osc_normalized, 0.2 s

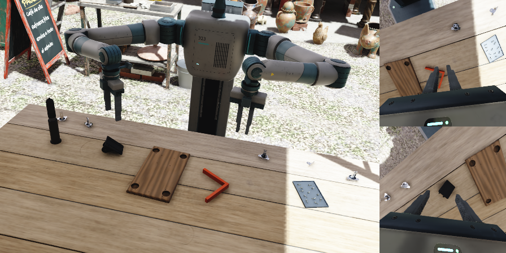R 528 -355 179, -1 0 -100, 68 73 0, 84. L 557 190 221, 1 1 -100, 16 99 1, 25. Base. Camera 1759 149 982, -83 -12 -54, -19 98 8

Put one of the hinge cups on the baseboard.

[0.040, 0.018, -0.135, 0.001, 0.005, -0.220, -0.31, -0.169, 0.149, -0.162, -0.003, 0.002, -0.052, 0.60, 0.000, 0.000, 0.000]
